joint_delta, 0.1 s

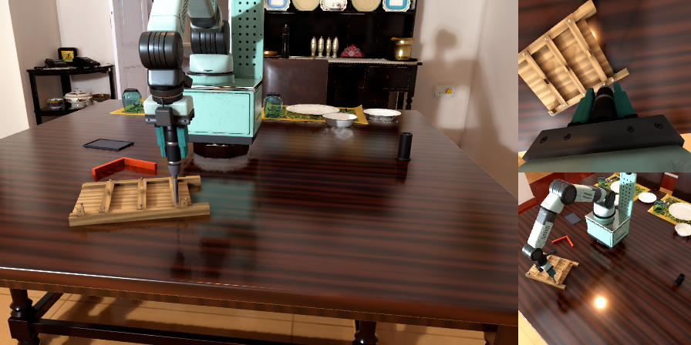R joints -4 53 0 79 1 58 2, 536 10 155, -19 1 -98, -1 100 1, 34. Camera 1436 313 429, -94 -12 -33, -13 99 1

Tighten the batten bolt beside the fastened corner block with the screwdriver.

R500502500502500494499491
